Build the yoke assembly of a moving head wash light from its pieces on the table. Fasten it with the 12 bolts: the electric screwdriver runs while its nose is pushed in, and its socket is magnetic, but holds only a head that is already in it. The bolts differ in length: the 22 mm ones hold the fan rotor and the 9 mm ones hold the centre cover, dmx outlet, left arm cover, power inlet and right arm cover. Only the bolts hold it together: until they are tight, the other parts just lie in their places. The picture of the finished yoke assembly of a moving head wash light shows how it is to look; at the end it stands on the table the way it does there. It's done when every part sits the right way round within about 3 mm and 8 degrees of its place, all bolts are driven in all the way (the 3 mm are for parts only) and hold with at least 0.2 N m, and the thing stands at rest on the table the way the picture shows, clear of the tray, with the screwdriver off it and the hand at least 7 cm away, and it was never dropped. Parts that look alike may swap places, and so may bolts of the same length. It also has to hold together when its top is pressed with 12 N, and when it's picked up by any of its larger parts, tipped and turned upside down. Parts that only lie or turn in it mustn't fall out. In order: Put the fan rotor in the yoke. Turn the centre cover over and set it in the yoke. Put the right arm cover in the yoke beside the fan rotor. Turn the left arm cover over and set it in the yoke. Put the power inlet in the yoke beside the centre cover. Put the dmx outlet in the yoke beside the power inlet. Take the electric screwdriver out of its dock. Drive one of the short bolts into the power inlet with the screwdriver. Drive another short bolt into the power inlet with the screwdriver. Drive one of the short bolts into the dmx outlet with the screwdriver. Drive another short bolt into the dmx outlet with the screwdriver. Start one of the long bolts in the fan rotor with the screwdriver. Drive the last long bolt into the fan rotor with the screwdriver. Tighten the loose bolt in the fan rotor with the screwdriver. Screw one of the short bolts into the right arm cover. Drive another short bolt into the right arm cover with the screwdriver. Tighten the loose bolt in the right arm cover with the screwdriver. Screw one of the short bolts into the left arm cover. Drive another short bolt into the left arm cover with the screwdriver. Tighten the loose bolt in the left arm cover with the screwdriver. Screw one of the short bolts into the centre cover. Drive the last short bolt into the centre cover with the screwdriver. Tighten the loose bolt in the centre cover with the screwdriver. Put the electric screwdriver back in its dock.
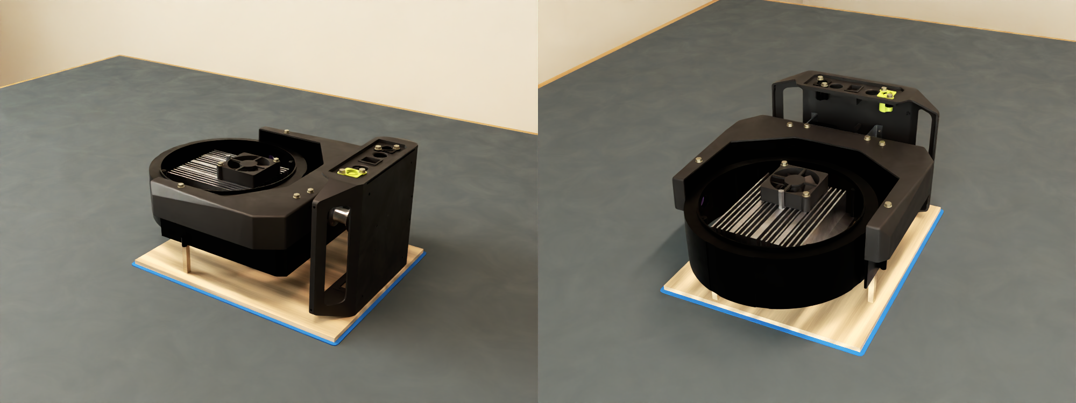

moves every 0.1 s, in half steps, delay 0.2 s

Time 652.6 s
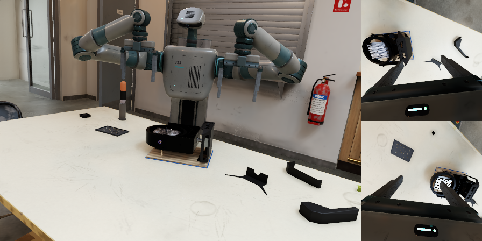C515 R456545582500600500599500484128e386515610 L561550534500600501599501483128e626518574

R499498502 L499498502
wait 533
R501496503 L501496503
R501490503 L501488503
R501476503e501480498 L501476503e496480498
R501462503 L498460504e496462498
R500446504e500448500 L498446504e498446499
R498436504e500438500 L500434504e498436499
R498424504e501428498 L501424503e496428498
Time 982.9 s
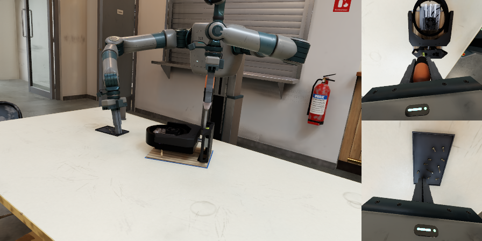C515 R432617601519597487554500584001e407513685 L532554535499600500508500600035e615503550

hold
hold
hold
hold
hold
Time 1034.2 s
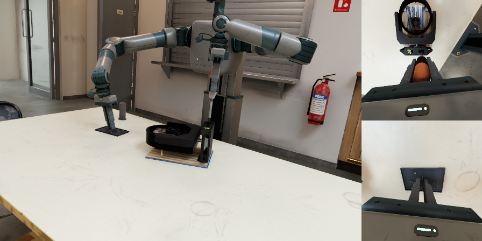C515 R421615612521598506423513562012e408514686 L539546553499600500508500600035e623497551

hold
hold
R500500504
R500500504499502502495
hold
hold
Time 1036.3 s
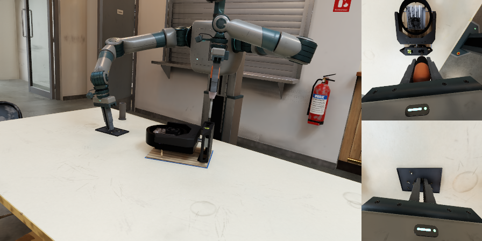C515 R419616613521598505423513563010e407514687 L539546553499600500508500600035e623497551

hold
hold
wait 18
R501498503500502504500
R501498503499504506500e501490494
R503498503497508512500
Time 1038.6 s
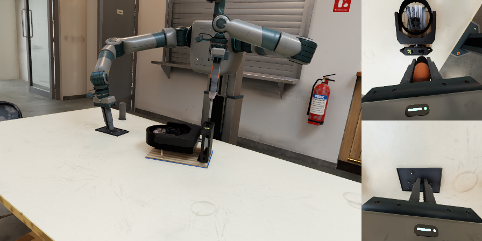C515 R419616613521598505423513563010e407514687 L539546553499600500508500600035e623497551

R502498505496512518500
R504498506495516522500
R506500507496516523500
R505500504495514520500
R505500502496512518500
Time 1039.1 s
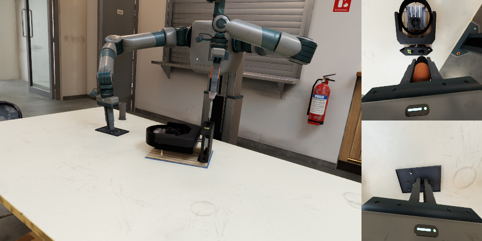C515 R419616614509600502428505569010e406510689 L539546553499600500508500600035e623497551

R503502503497508512500
R503502503499506508500
R500504504
R500506504
hold
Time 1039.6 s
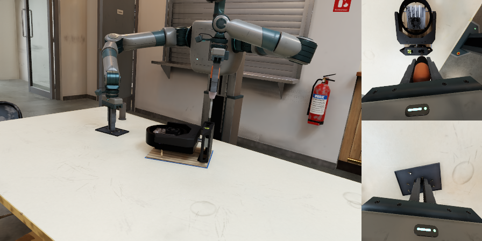C515 R420617614500600500432500573010e406509688 L539546553499600500508500600035e623497551

hold
R500502504500500500490
hold
hold
hold
hold
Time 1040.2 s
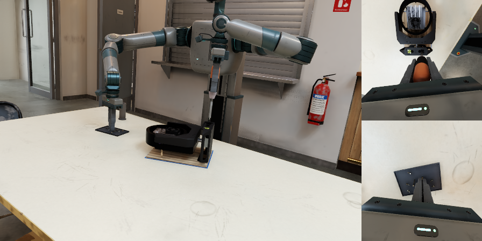C515 R420617614500600500432500573002e406509688 L539546553499600500508500600035e623497551

hold
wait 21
L497500503
L490508502e490500498
L488516503
L488518503
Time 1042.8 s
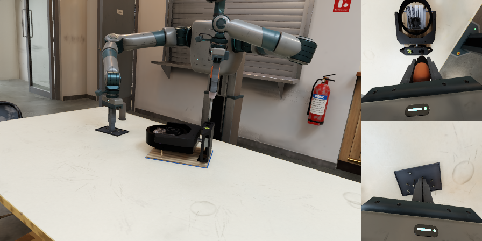C515 R420617614500600500432500573001e406509688 L538547553499600500508500600035e622497551

L490512502
L495504502
hold
hold
hold
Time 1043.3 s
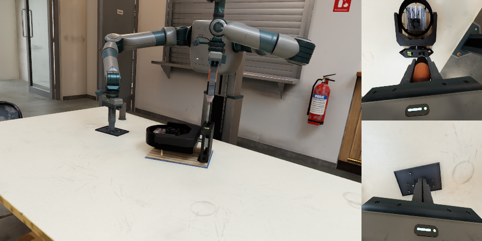C515 R420617614500600500432500573001e406509688 L537550553499600500508500600035e621498551

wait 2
L500498504
L500500504
L501502503
L501502503
L502504501
L501504503
hold
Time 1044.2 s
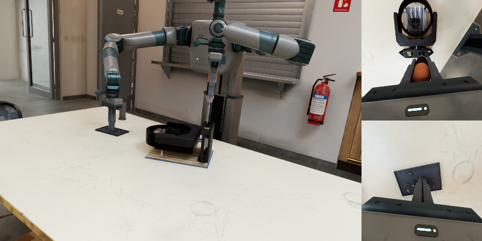C515 R420617614500600500432500573001e406509688 L537551553499600500508500600035e621498551

L499500502
L499500502
L501500503
hold
R501498503 L501496503
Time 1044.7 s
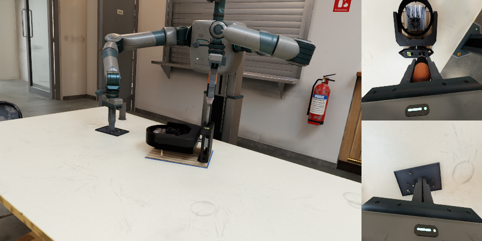C515 R420617614500600500432500573001e406509688 L537552553499600500508500600035e621499551

hold
hold
hold
hold
hold
